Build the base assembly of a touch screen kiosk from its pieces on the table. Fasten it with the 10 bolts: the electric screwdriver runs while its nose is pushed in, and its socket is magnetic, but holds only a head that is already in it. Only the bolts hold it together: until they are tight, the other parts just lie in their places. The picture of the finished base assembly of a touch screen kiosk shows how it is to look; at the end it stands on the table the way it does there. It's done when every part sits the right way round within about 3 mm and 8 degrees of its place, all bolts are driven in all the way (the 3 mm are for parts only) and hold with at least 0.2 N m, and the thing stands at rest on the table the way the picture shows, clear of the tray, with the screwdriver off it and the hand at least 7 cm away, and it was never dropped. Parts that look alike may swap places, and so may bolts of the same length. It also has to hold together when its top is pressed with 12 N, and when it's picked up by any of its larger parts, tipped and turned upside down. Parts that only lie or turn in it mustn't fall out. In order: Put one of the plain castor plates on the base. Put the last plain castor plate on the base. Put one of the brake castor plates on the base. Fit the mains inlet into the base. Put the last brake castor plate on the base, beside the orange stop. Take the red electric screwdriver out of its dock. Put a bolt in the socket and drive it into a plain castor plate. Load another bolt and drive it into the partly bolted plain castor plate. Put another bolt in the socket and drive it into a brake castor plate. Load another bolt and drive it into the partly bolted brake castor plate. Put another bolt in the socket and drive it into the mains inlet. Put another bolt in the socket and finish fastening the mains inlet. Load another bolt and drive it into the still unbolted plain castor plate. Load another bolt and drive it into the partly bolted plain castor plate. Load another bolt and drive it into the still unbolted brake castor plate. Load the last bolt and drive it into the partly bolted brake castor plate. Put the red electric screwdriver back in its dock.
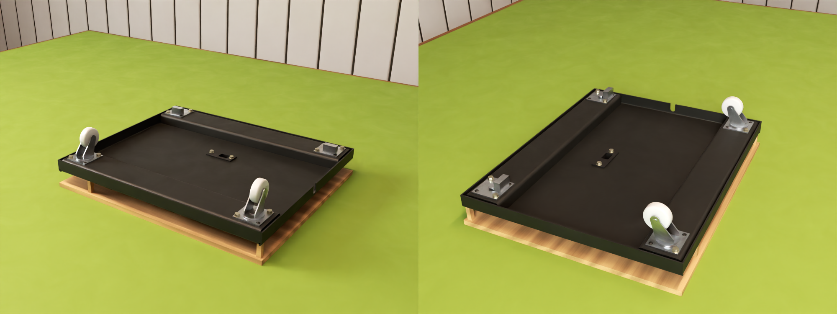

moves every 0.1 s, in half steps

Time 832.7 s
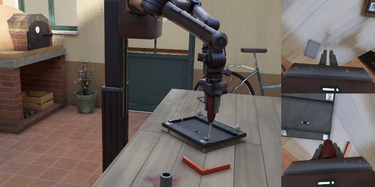C515 R576607578500600501568501427035e513497572 L599600735500600500416500445009e583500800

R499496506
R498496506
R494496503
R492496501
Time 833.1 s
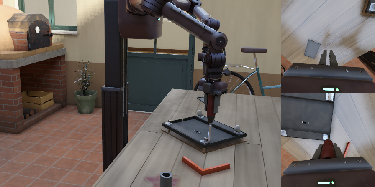C515 R576607578501600500568500427035e512497572 L599600735500600500416500445009e583500800

R494496498
R498496496
R504496498
R504498502
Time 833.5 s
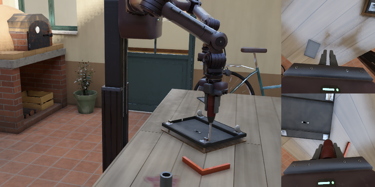C515 R576607578500600501568501427035e512497571 L599600735500600500416500445009e583500800

R500498504
R496498504
R496498504
hold
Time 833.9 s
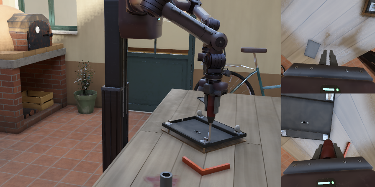C515 R576607578501600501568500427035e513497572 L599600735500600500416500445009e583500800

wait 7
R498498502
R498500500
R498502502
R498506502
